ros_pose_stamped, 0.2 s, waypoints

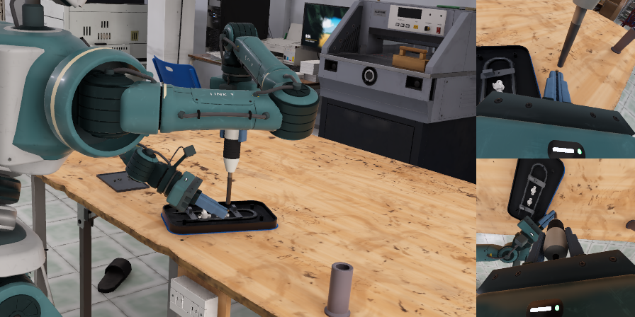R 426 -121 247, 0 1 -100, 29 -96 -1, 37. L 416 -108 63, 58 -69 -43, -77 -64 0, 2. Base. Camera -485 -1133 592, 65 71 -28, 75 -66 6
right_pose: {position: {x: 0.4256, y: -0.1206, z: 0.2471}, orientation: {x: -0.989, y: -0.145, z: -0.002, w: 0.005}}
right_gripper: {position: 0.0370}
left_pose: {position: {x: 0.4164, y: -0.1083, z: 0.0626}, orientation: {x: 0.766, y: -0.358, z: 0.484, w: 0.226}}
left_gripper: {position: 0.0019}
base: {forward: 0.0000, left: 0.0000, turn_left: 0.000}

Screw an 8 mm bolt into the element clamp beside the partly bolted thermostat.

right_pose: {position: {x: 0.4251, y: -0.1205, z: 0.2536}, orientation: {x: -0.989, y: -0.145, z: -0.002, w: 0.005}}
right_gripper: {position: 0.0001}
left_pose: {position: {x: 0.4162, y: -0.1082, z: 0.0627}, orientation: {x: 0.766, y: -0.358, z: 0.484, w: 0.226}}
left_gripper: {position: 0.0029}
base: {forward: 0.0000, left: -0.0002, turn_left: 0.000}
